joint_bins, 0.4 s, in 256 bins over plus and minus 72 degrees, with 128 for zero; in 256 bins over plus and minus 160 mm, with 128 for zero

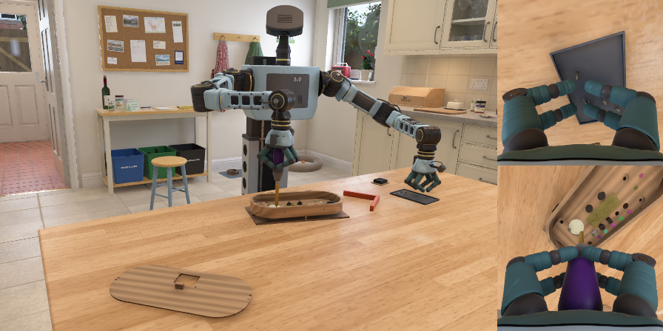R joints 78 41 -78 84 80 -93 2, 538 -218 911, 0 -2 -100, 76 65 -1, 4, tips 19 -10 107, 19 10 107, -19 12 107, -19 -12 107. L joints 42 50 -46 74 61 -84 104, 521 390 779, 2 0 -100, 1 -100 0, 9, tips 19 12 109, 19 -12 109, -19 -12 109, -19 12 109. Torso joints 677. Base. Camera 1621 -702 1228, -91 32 -25, 33 94 2

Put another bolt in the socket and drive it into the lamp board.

128 128 128 128 128 128 128 0 128 128 128 128 128 127 128 128 128 128 128 128 128 128 128 128 128 128 128 19 128 128 128 128 128 128 128 128 128 128 128 128 128 128 128 128
